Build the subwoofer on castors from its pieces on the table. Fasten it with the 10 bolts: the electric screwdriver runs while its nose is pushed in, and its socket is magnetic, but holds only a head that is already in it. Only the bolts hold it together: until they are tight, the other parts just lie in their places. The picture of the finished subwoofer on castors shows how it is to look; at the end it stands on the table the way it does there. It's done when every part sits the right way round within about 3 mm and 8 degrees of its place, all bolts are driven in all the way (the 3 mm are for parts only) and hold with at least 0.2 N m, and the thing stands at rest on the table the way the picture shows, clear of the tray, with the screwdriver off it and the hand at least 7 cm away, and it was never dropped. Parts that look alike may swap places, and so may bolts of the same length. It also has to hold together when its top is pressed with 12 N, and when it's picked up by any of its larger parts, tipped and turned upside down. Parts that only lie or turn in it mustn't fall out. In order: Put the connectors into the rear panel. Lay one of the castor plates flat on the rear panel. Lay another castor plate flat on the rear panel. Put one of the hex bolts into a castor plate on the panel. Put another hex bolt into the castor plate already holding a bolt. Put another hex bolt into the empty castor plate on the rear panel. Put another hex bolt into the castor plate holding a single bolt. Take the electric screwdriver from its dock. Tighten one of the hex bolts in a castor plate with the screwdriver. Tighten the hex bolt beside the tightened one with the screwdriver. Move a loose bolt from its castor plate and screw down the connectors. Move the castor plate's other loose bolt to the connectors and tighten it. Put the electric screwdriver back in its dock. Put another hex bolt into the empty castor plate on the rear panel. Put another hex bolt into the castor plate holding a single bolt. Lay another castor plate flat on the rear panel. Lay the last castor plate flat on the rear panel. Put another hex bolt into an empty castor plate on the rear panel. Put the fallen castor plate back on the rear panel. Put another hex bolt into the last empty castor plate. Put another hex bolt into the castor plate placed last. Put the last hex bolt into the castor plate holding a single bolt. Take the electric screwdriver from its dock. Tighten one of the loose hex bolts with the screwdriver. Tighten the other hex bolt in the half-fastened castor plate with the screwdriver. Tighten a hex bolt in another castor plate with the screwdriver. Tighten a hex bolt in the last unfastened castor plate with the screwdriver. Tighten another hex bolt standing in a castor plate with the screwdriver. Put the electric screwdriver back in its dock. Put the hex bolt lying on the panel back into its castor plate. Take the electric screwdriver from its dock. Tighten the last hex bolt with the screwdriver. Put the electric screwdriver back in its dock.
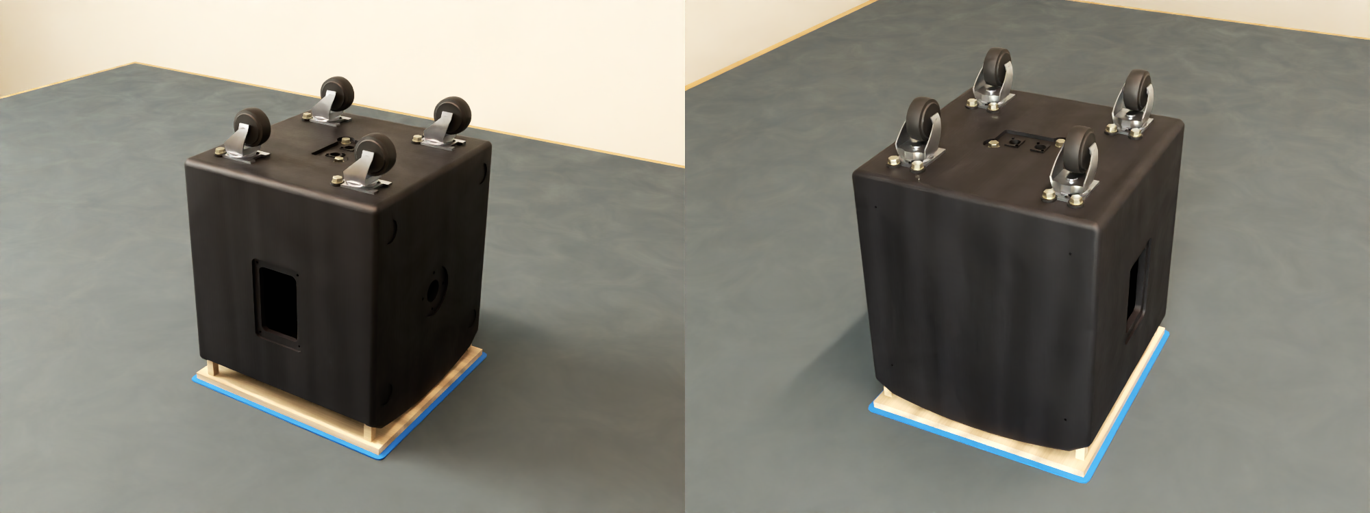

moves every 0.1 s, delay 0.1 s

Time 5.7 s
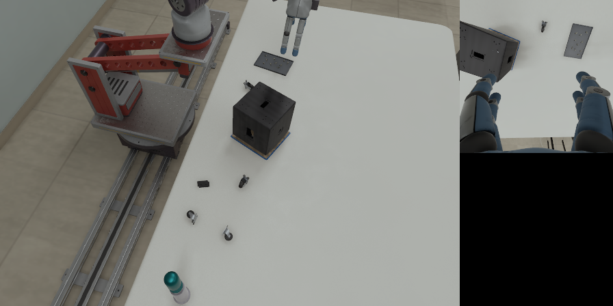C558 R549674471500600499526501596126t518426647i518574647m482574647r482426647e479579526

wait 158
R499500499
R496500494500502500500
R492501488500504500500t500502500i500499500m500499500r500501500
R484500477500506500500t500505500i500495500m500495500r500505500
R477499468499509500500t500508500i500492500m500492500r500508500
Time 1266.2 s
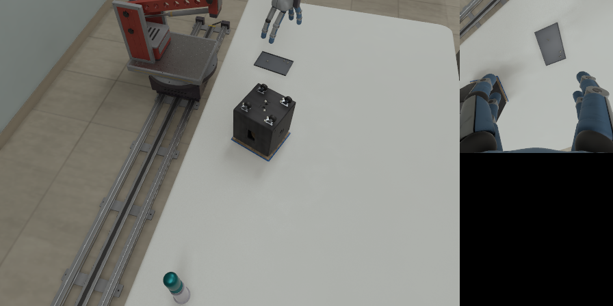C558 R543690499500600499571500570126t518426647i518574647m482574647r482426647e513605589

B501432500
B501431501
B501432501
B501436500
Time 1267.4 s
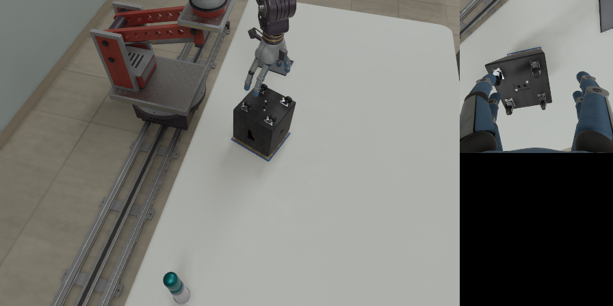C558 R528690441500600500571500570126t518426647i518574647m482574647r482426647e497606527

hold
hold
hold
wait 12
R500500505500503500500
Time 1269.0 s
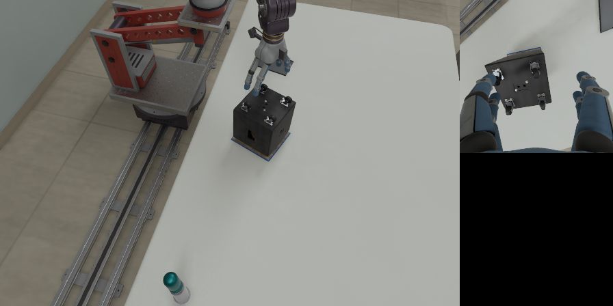C558 R528690441500600500571500570126t518426647i518574647m482574647r482426647e497606528

R501499512501506500500t500501500i500499500m500499500r500501500
R503499522502511500500t500505500i500495500m500495500r500504500
R504500531502516500500t500508500i500492500m500492500r500508500
R506501541503521500500t500510500i500490500m500490500r500510500
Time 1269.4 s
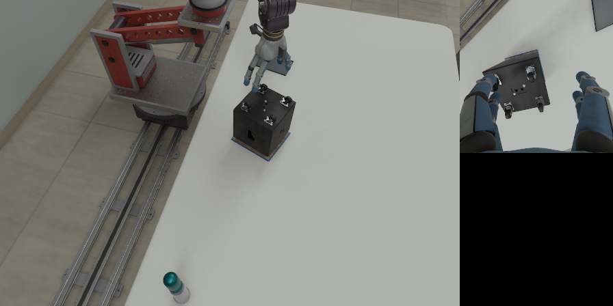C558 R529690446500600501577499564126t518428647i518572647m482572647r482428647e497603531

R506501549504525500500t500510500i500490500m500490500r500510500
R507506552504528500500t500508500i500490500m500490500r500510500
R507509553504528500500t500506500i500490500m500489500r500510500
R509513550505527500500t500505500i500490500m500489500r500510500
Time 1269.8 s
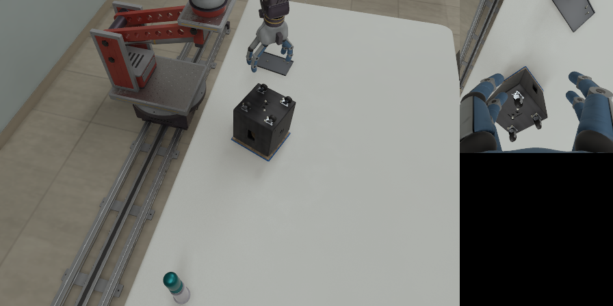C558 R531691465501600505594497534104t518440647i518560647m482560647r482440647e495594543

R509512547505526500500t500506500i500490500m500489500r500510500
R510513547504526500500t500507500i500490499m500489498r500510499
R509512548504527500500t500508500i500490495m500489493r500510495
R509514548505528500500t500508500i500489491m500489489r500511491
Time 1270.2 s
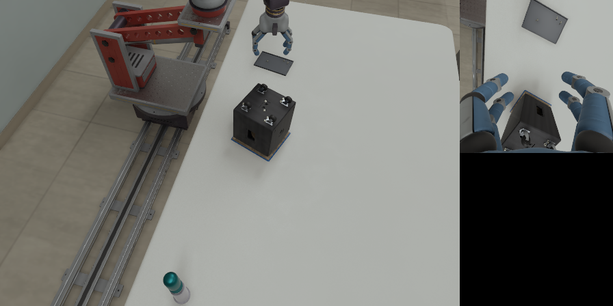C558 R535696486504600509600496496085t518447647i518548647m482547647r482452647e494588554

R508518545505528500500t500508497i500489487m500490486r500511487
R507523540504527500500t500508494i500490488m500490490r500510488
R505527534504526500500t500508491i500490492m500490494r500510492
R505532529504526500500t500509488i500490496m500490498r500510496
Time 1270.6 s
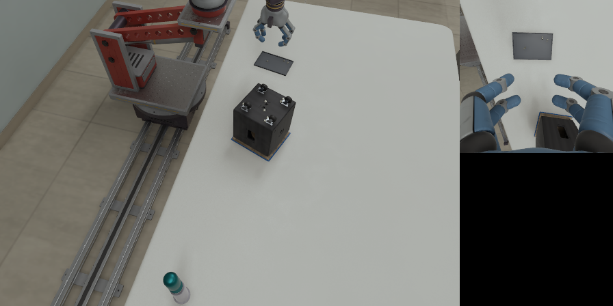C558 R538704505508599512590498457059t518458644i518533634m482532633r482467634e494585561

R506538526504527500500t500510489i500491499m500490499r500510499
R506540523504526500500t500509493i500490500m500490500r500510500
R505540522504525499500t500507497i500489500m500489500r500510500
R505540521504525499500t500506500i500489500m500495500r500510500
